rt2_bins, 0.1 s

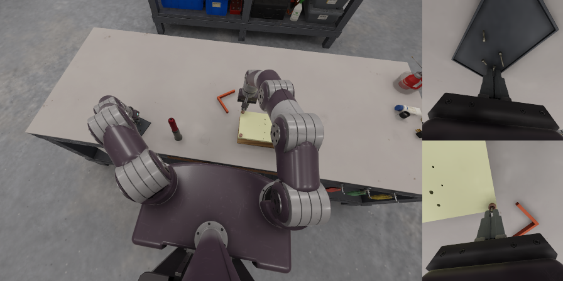R 574 -83 132, -1 0 -100, 0 100 0, 5. L 457 545 20, 26 5 -96, -21 98 -1, 7. Base. Camera 2 12 938, 39 6 -92, 16 -99 0

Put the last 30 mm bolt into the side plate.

0 128 128 128 128 128 128 255 128 128 127 127 129 128 255 128 128 128
